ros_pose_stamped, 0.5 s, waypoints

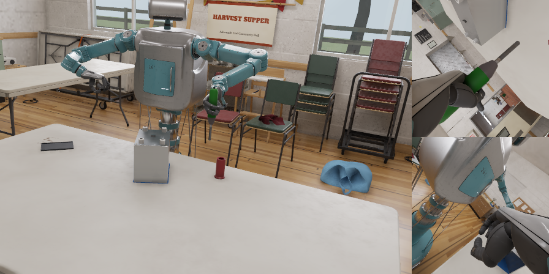R 354 -204 994, -10 33 -94, -39 86 34, 3, tips 18 34 106, 19 60 108, 6 43 74. L 523 544 1067, 58 79 -18, -78 61 16, 0, tips 18 -62 117, 21 -68 124, 5 -38 120. Base. Camera 1872 1092 1459, -86 -39 -33, -43 90 7
right_pose: {position: {x: 0.3543, y: -0.2043, z: 0.9938}, orientation: {x: 0.204, y: -0.963, z: -0.173, w: 0.017}}
right_gripper: {position: 0.0027}
right_thumb: {thumb_x: 0.0178, thumb_y: 0.0339, thumb_z: 0.1062}
right_index: {index_x: 0.0185, index_y: 0.0599, index_z: 0.1080}
right_middle: {middle_x: 0.0058, middle_y: 0.0433, middle_z: 0.0744}
left_pose: {position: {x: 0.5229, y: 0.5436, z: 1.0673}, orientation: {x: -0.291, y: 0.712, z: 0.335, w: 0.544}}
left_gripper: {position: 0.0000}
left_thumb: {thumb_x: 0.0183, thumb_y: -0.0623, thumb_z: 0.1169}
left_index: {index_x: 0.0215, index_y: -0.0676, index_z: 0.1239}
left_middle: {middle_x: 0.0050, middle_y: -0.0384, middle_z: 0.1197}
base: {forward: 0.0000, left: 0.0000, turn_left: 0.000}

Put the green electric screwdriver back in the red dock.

right_pose: {position: {x: 0.3541, y: -0.2045, z: 0.9939}, orientation: {x: 0.204, y: -0.963, z: -0.173, w: 0.018}}
right_gripper: {position: 0.0026}
right_thumb: {thumb_x: 0.0178, thumb_y: 0.0332, thumb_z: 0.1062}
right_index: {index_x: 0.0187, index_y: 0.0606, index_z: 0.1078}
right_middle: {middle_x: 0.0057, middle_y: 0.0434, middle_z: 0.0745}
left_pose: {position: {x: 0.5161, y: 0.6039, z: 1.0118}, orientation: {x: -0.341, y: 0.692, z: 0.369, w: 0.518}}
left_thumb: {thumb_x: 0.0228, thumb_y: -0.0783, thumb_z: 0.1069}
left_index: {index_x: 0.0210, index_y: -0.0508, index_z: 0.1187}
left_middle: {middle_x: 0.0050, middle_y: -0.0335, middle_z: 0.1167}
base: {forward: 0.0002, left: -0.0001, turn_left: 0.000}
